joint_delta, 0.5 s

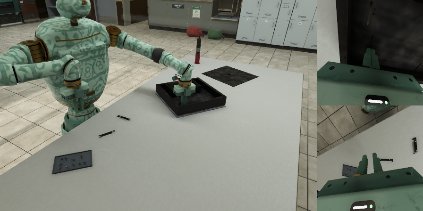R joints 106 53 -94 132 123 -106 112, 400 -198 887, 0 0 -100, 0 100 0, 16. L joints 78 32 -60 63 102 -115 -143, 635 294 796, 1 0 -100, 42 91 0, 0. Torso joints 224. Base. Camera 1258 -586 1407, -59 64 -50, 73 68 0

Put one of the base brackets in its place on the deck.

L496498501497495506496500 B500500500
